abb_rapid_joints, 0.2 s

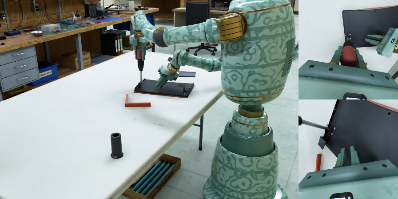R joints 31 -7 -50 89 19 -98 -64, 504 64 36, 58 10 -81, -44 -79 -42, 15. L joints 84 4 -61 51 106 -127 -10, 617 78 185, 0 0 -100, -100 9 0, 36. Torso joints 296. Base. Camera -320 1531 648, 48 -79 -38, -86 -51 -2
T_ROB_R: MoveAbsJ [31.2,-7.4,-49.9,89.3,18.6,-98.2,-63.9], vmax, fine, tool0;
T_ROB_R: g_MoveTo 15.3;
T_ROB_L: MoveAbsJ [84.5,4.5,-60.8,51.2,106.1,-127.0,-10.1], vmax, fine, tool0;
T_ROB_L: g_MoveTo 36.5;
Set_torso [295.8];
Set_base [0.0,0.0,0.0];

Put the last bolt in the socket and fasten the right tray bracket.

T_ROB_R: MoveAbsJ [31.2,-7.3,-49.9,89.0,18.7,-97.9,-63.9], vmax, fine, tool0;
T_ROB_R: g_MoveTo 15.6;
T_ROB_L: MoveAbsJ [84.4,4.4,-60.7,51.0,105.9,-126.8,-10.4], vmax, fine, tool0;
T_ROB_L: g_MoveTo 26.5;
Set_base [-0.1,0.2,0.0];
